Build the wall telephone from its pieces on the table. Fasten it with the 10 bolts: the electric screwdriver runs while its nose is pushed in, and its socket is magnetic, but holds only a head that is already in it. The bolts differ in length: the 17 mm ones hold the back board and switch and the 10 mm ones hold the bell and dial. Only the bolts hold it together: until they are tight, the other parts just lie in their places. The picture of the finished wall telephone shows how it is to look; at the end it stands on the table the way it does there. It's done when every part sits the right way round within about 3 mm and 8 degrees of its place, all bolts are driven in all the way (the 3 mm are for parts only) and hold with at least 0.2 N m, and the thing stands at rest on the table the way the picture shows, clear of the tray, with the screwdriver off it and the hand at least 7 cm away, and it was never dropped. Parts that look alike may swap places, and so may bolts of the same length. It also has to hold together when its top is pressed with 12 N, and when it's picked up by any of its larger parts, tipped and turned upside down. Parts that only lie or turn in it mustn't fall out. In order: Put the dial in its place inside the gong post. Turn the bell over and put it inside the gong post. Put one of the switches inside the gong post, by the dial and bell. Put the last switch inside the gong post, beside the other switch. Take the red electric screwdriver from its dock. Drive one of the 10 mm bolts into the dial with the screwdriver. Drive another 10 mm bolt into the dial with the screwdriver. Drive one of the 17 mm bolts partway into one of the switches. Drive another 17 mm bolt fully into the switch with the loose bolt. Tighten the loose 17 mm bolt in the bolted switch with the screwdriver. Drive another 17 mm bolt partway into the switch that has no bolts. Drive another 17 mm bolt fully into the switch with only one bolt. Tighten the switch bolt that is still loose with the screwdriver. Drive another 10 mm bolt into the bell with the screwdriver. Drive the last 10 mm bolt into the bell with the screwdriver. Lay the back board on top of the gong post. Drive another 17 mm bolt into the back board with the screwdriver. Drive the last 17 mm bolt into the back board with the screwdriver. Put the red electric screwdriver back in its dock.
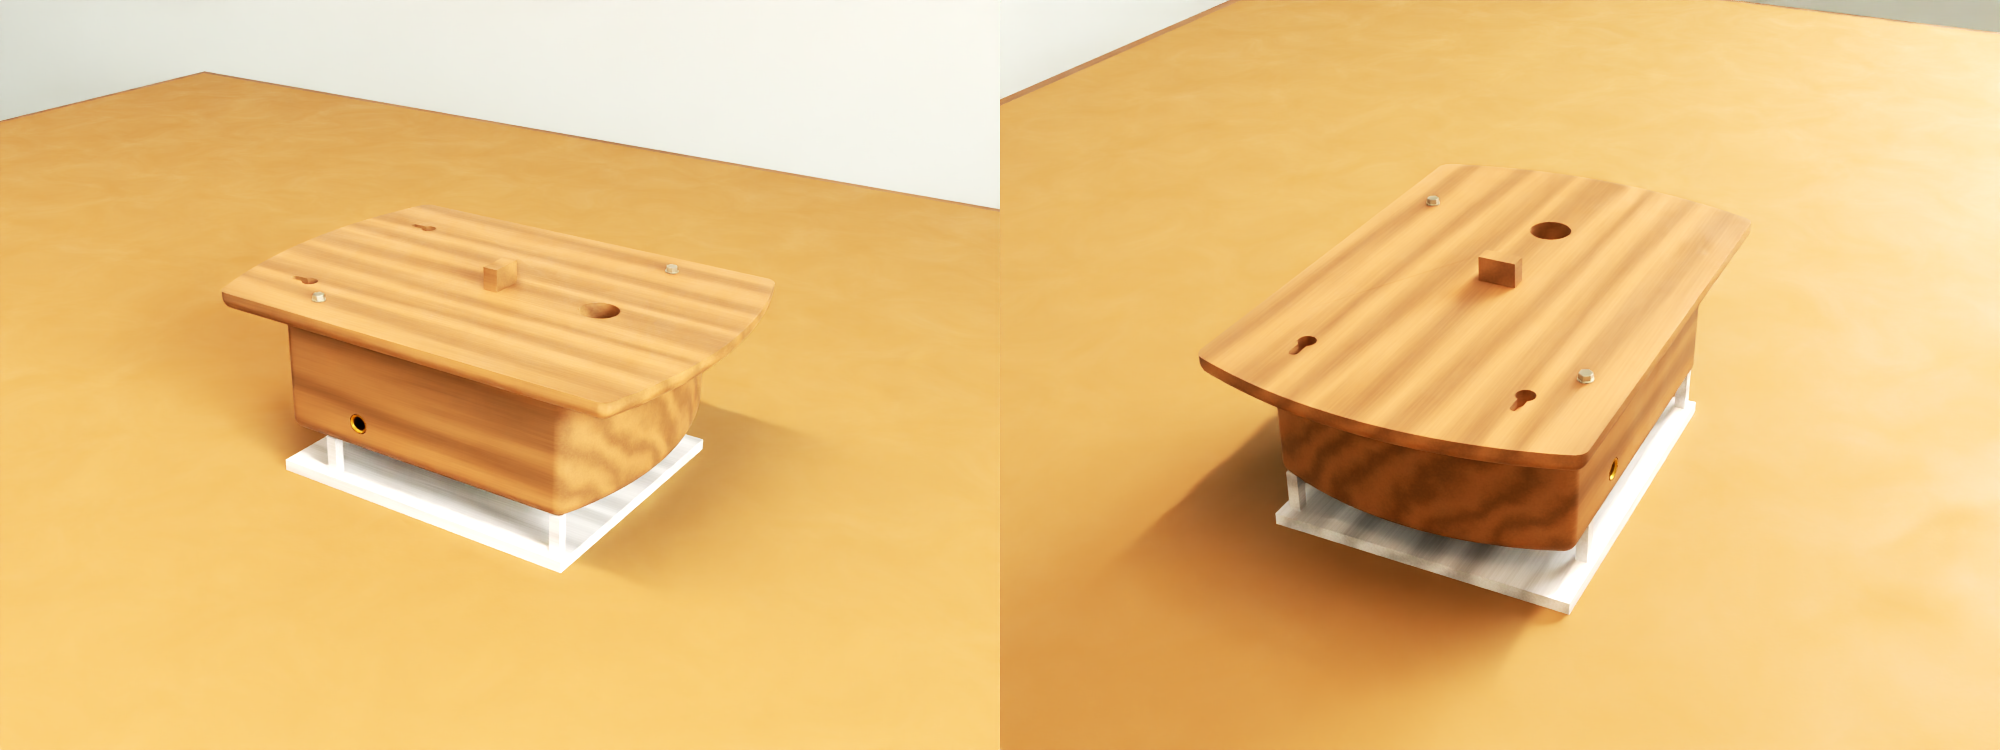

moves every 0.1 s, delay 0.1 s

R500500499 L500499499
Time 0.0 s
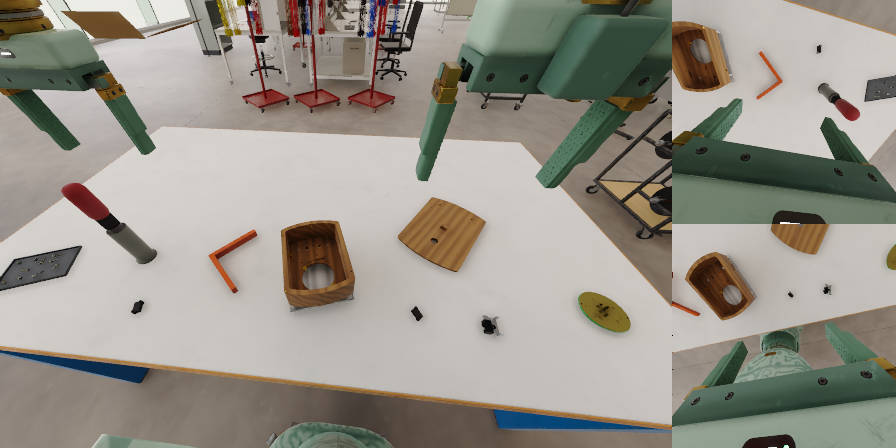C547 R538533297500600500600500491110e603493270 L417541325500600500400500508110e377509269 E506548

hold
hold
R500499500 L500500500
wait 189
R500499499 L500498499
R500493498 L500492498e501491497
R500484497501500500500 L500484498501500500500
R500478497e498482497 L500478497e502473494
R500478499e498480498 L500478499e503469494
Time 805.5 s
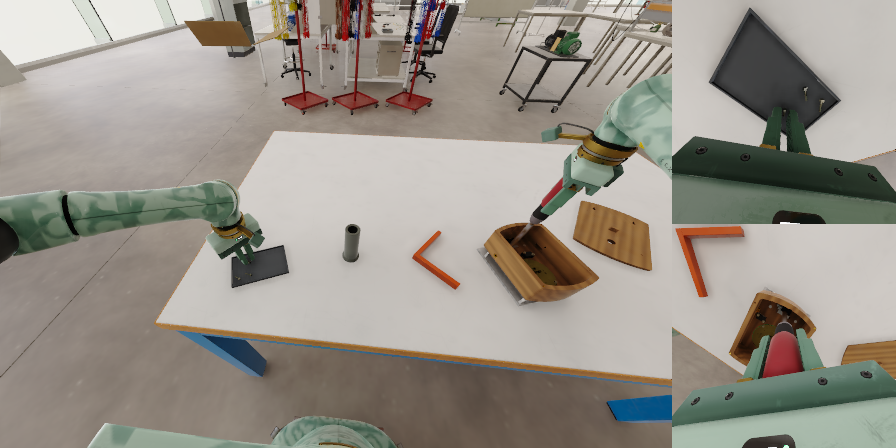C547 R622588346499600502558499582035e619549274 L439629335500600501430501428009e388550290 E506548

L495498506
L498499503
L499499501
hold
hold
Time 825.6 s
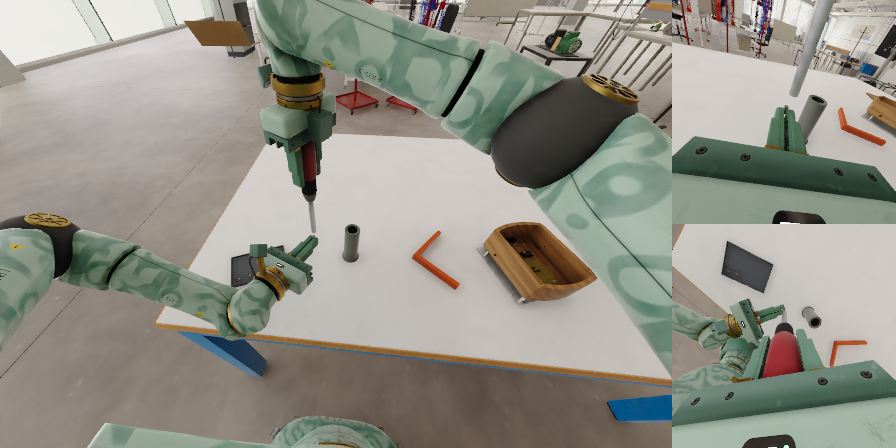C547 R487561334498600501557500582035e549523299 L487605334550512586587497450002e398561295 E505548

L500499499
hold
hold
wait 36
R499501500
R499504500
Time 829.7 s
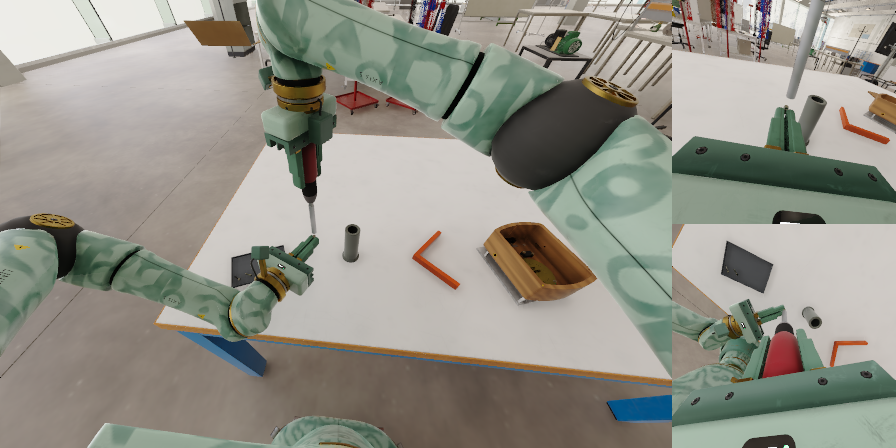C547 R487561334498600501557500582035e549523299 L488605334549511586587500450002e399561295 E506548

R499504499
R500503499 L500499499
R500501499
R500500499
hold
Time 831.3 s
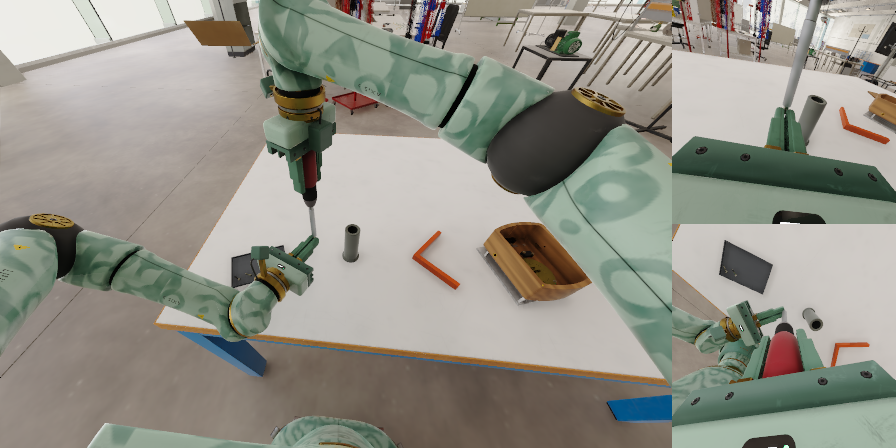C547 R487564335498600501557500582035e550525299 L488605334549511586587500450002e399561295 E506548

R500503499
R500504499
R500505499
R500505499
L501496500501500500500
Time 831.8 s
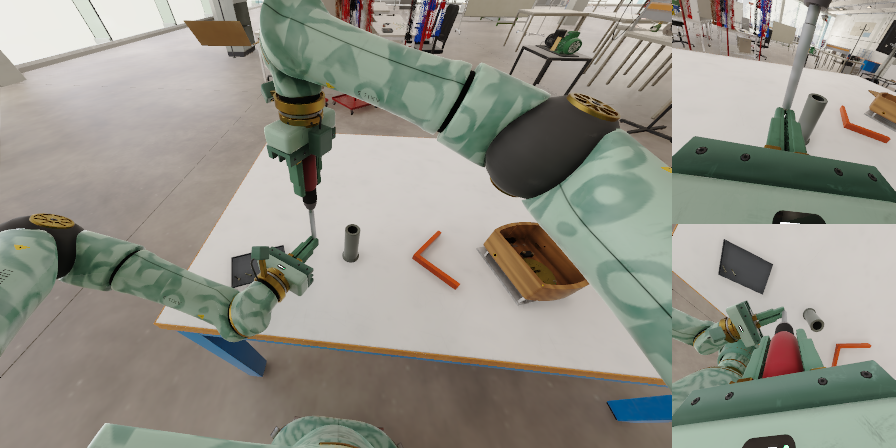C547 R487566335498600501557500582035e550526299 L487606334549512586587500450002e399561295 E506548

hold
R500502499500500500500
hold
L500498500
hold
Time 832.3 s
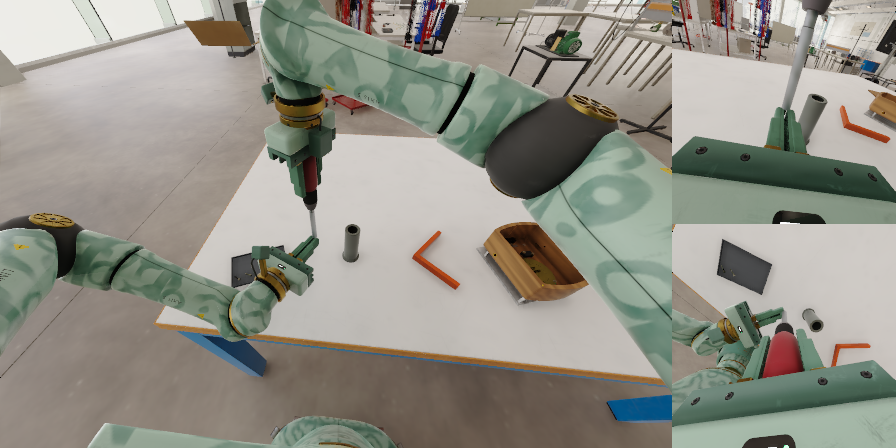C547 R487567335499600502557499582035e550527299 L488606334549512586587500450003e399561295 E506548

hold
hold
hold
R500499499
R499495499 L500498500500500500515
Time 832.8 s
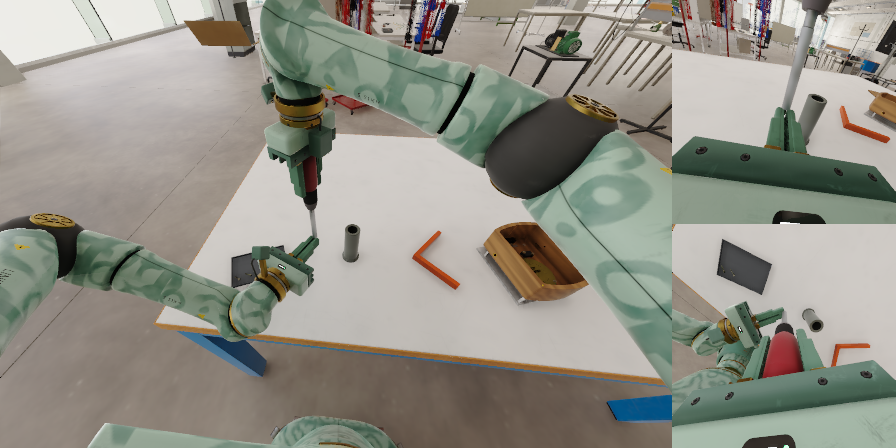C547 R487566335499600502557499582035e550527299 L488606334549512586587500450003e399561295 E506548

L500498499500500500513
R500498499
hold
hold
R500497499
R500496499
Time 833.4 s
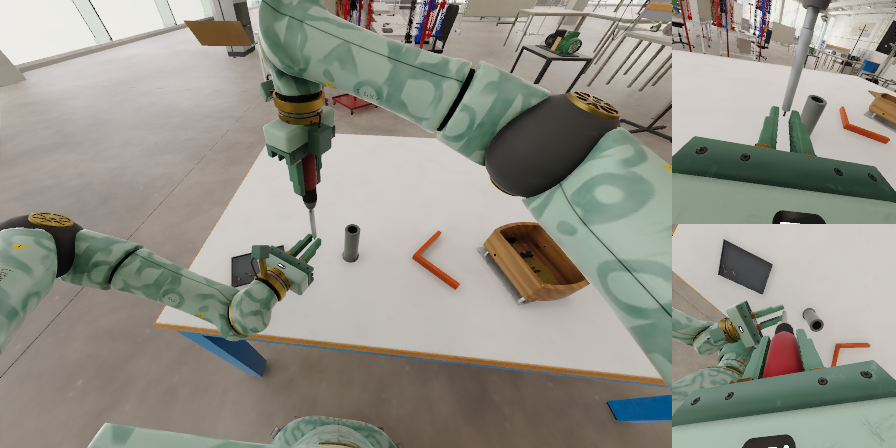C547 R487566335498600501557500582035e549526299 L488605334549511586587500450015e399561295 E506548

R500494499
R500493499
R500492499
R500493499
R500495499
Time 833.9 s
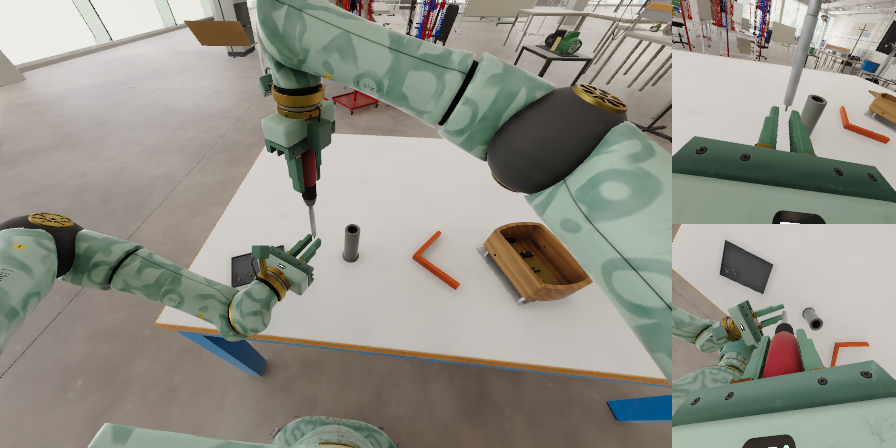C547 R487563335498600501557500582035e549524299 L488605334549511586587500450015e399561295 E506548

R500497499
hold
hold
R500498499
hold
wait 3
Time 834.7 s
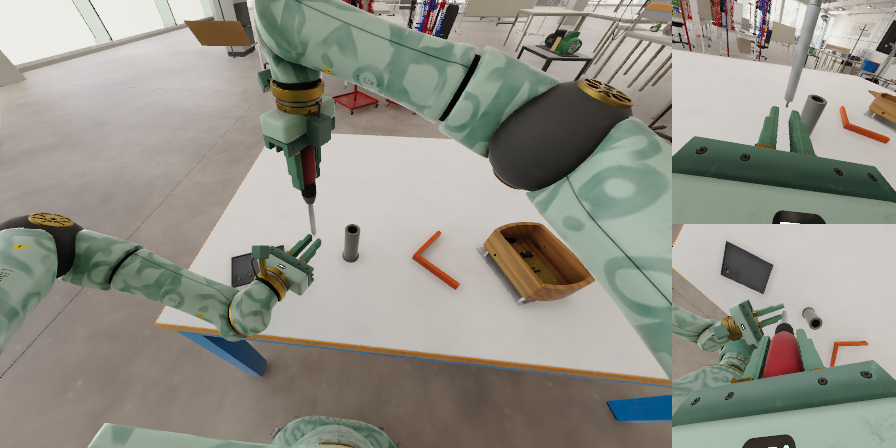C547 R487562335498600502557500582035e549524299 L488605334549511586587500450015e399561295 E506548

hold
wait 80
R501498499
R505493499 L496498492
R511488499 L490497483500500500497
R525487497e525497502 L482492484501500500508e479499485
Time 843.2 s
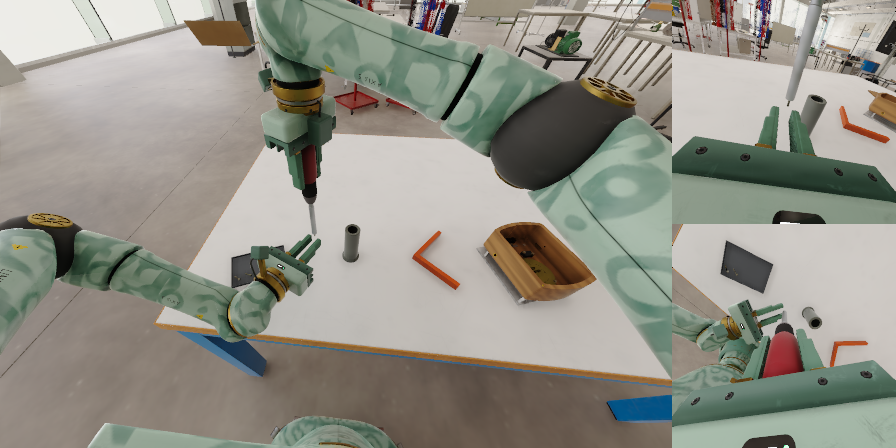C547 R487561334498600502557500582035e550523299 L487605333549512586587500450015e398561294 E506548

R540490495 L475486491501500500497
R547494495 L472480503e468482478
R546495495 L472476513500500500497e468480475
R539495495 L474478515
R531495496 L479483512500500499497
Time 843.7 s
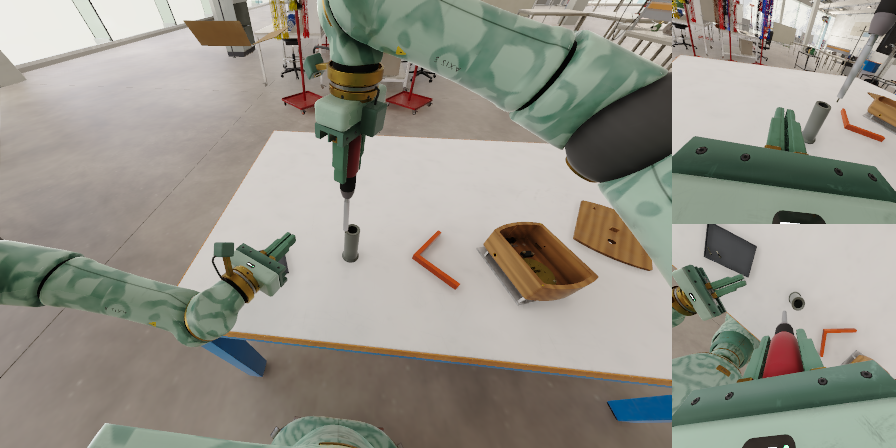C547 R507557333498600502557499582035e570522299 L474597331549512586587500450002e383555283 E505548

R524496497 L485487509
R517497497 L489490506
R509498498 L494494503
L498498501
hold
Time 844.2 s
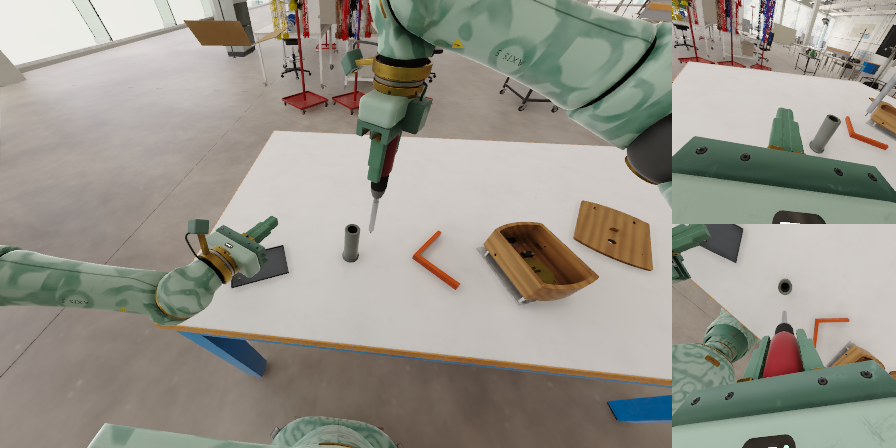C547 R519556332498600502557500582035e581521296 L466590336549511586587499450000e376548277 E506548

hold
L500499499
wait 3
B501496500
B502487500
B504476500
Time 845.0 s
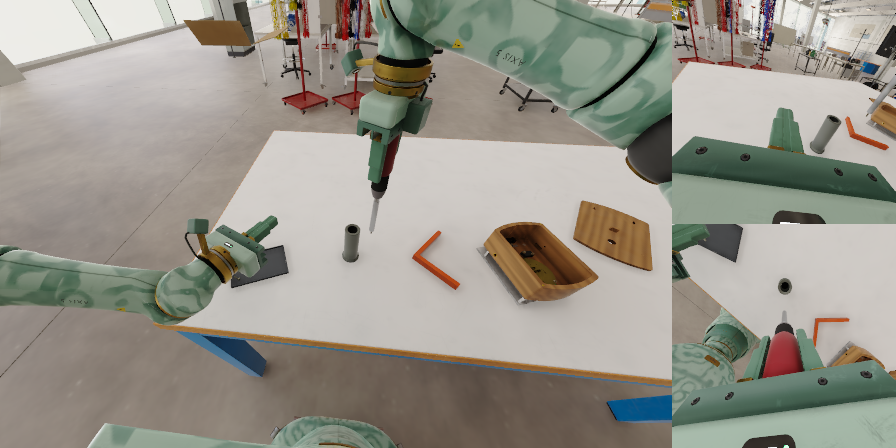C547 R519555332499600502557499582035e581521296 L466590336549511586587499450000e377548277 E506548

B506465500
B508456500
B509449500
B510443500
B511439500
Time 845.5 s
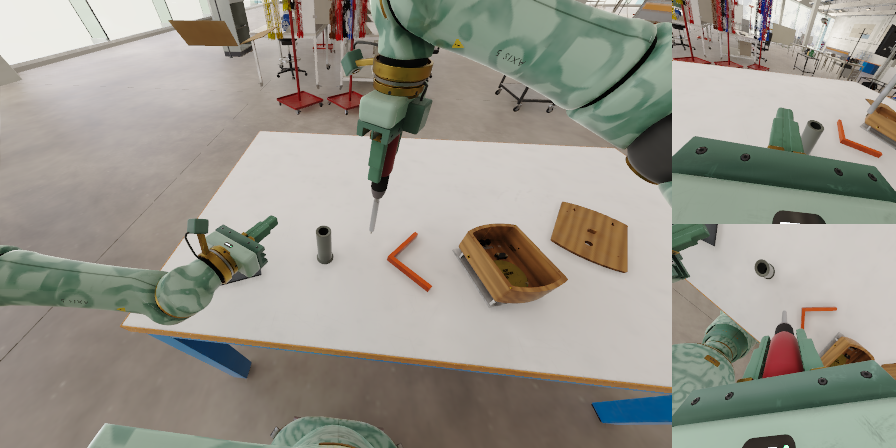C547 R519556332499600502557500582035e584521297 L466590336549511586587499450000e380548277 E506548

B511436500
B511436500
B511438500
B510442500
B509448500
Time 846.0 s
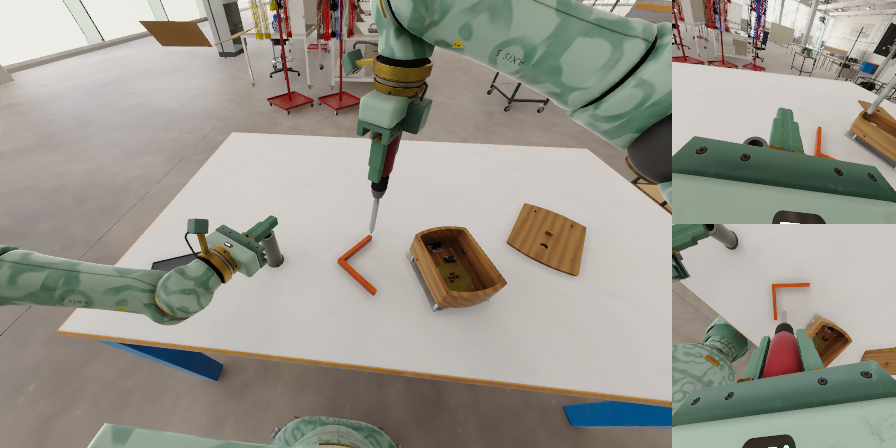C547 R519556332498600502557500582035e580521296 L466590336549511586587500450000e376548277 E505548

B508455500
B506464500
B504474500
R498498499 B503485500
hold
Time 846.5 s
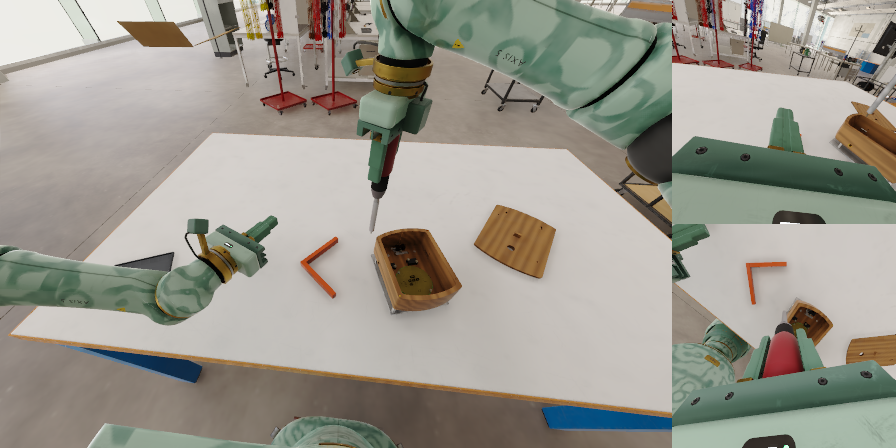C547 R519556332498600501557500582035e580521296 L466590336549511586587500450000e376548277 E505548

hold
hold
hold
hold
hold
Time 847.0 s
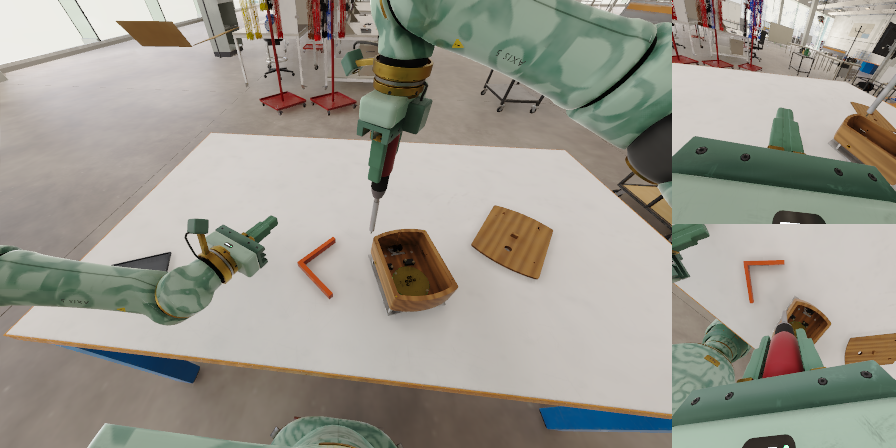C547 R519556332498600502557500582035e581521296 L466590336549511586587500450000e376548277 E506548

hold
hold
hold
hold
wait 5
R506502502
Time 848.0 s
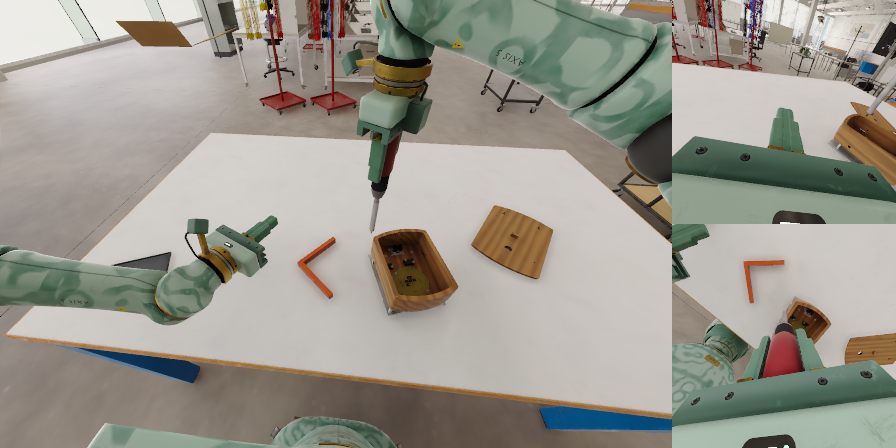C547 R519556332498600502557500582035e581521296 L466590336549511586587500450000e376548277 E506548

R515508507
R525514512
R532518515
R533518515
R529516514
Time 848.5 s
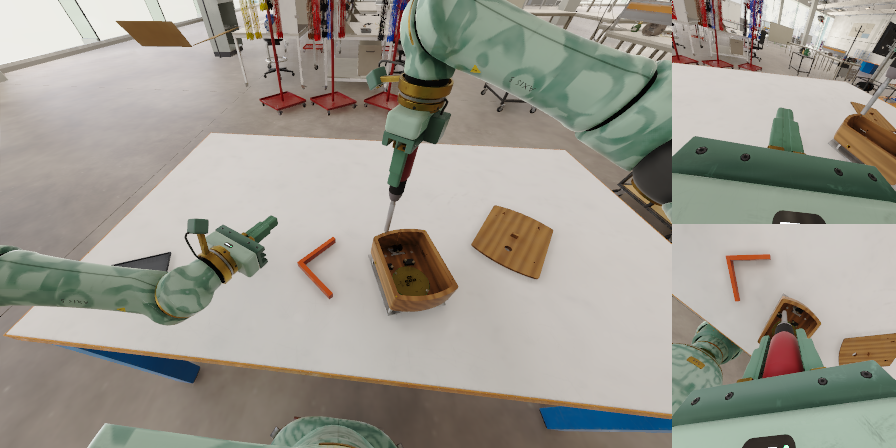C547 R531563338498600501557500582035e587527295 L466590336549511586587500450000e376548277 E506548

R522512511
R516509507
R510504504
R505501501
R502500500
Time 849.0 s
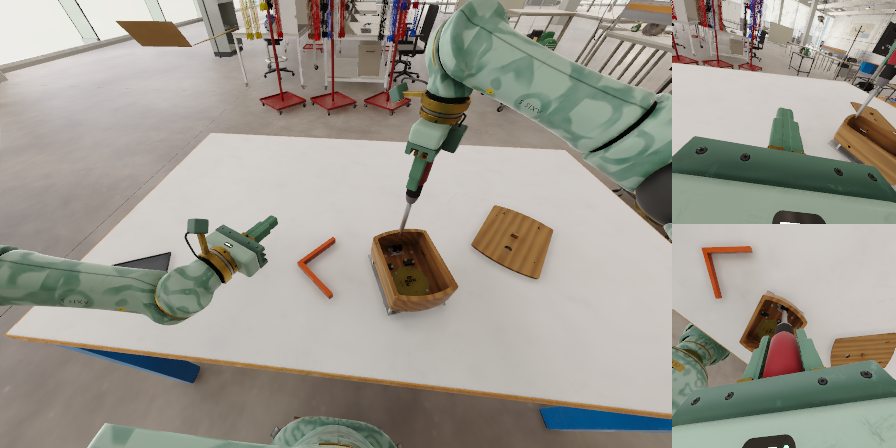C547 R540569343498600501557500582035e592533294 L466590336549511586587500450000e376548277 E506548

hold
hold
R500498499
hold
hold
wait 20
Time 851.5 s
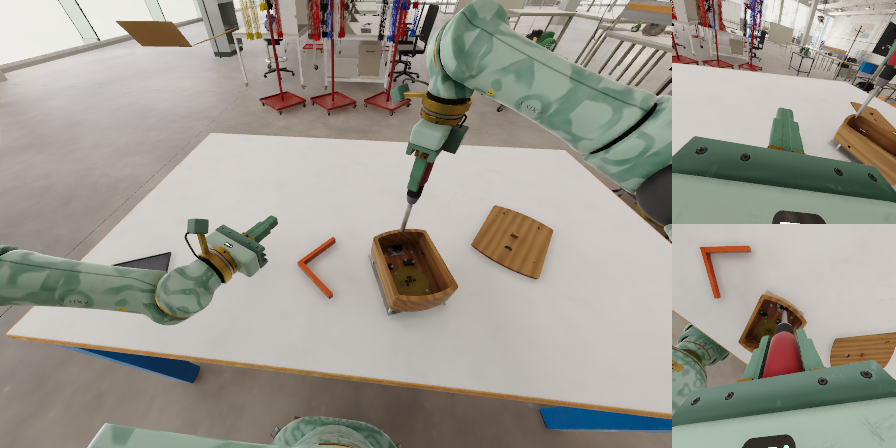C547 R541569343498600502557500582035e593533294 L466590336549511586587500450000e376548277 E506548

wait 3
R500504500
R500514501e500515501
R500521501
R500524501
R500520500
